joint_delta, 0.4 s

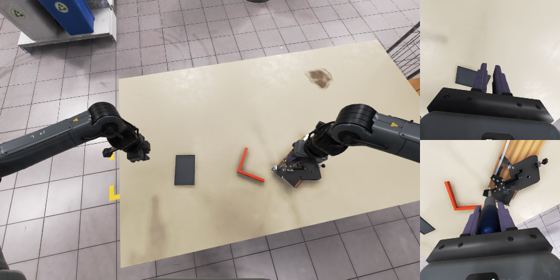R joints 100 62 -123 118 -67 -7 -22, 390 -331 199, 1 -1 -100, -26 -97 0, 35. L joints 72 52 -95 106 -75 -15 62, 419 272 147, -1 1 -100, 99 17 -1, 17. Torso joints 502. Base. Head 0 69. Camera 216 0 849, 36 0 -93, 0 -100 0

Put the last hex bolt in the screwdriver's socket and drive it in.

R502499502502498501503465 E500500
